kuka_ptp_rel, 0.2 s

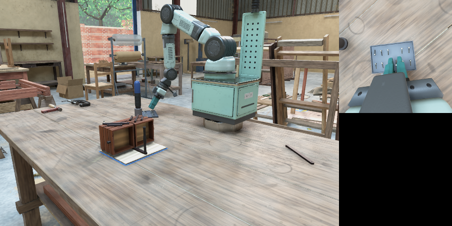R joints 89 55 -2 127 -58 -34 -2, 95 -437 46, 45 -27 -85, -51 -86 0, 12. Camera 1030 668 389, -68 -69 -26, -71 70 -1

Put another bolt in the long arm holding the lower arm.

PTP_REL {A1 2.35, A2 3.34, A3 -0.40, A4 1.56, A5 3.88, A6 -9.94, A7 -5.41}
